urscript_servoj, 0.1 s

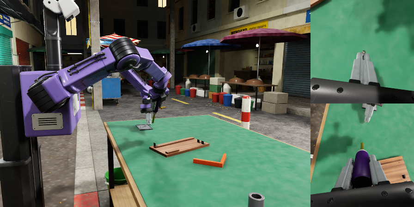R joints 121 10 58 82 -11 -47 118, 519 126 999, 0 64 -77, 91 31 26, 32. L joints 132 29 -7 85 25 -61 61, 524 374 847, 0 -38 -93, -97 24 -10, 2. Torso joints 696. Base. Camera 268 -1093 1203, 20 97 -15, 98 -20 0
servoj([2.1095, 0.1688, 1.0152, 1.4359, -0.1927, -0.8286, 2.0648]) # right
rq_move(169) # right
servoj([2.3110, 0.5030, -0.1182, 1.4788, 0.4283, -1.0702, 1.0656]) # left
rq_move(250) # left
set_torso([0.696])
set_base([0.000, 0.000, 0.0000])

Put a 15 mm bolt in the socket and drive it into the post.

servoj([2.1100, 0.1710, 1.0160, 1.4377, -0.1930, -0.8267, 2.0636]) # right
rq_move(196) # right
servoj([2.3026, 0.5391, -0.0234, 1.5443, 0.5612, -1.0945, 1.1802]) # left
rq_move(255) # left
set_base([0.000, 0.000, -0.0002])
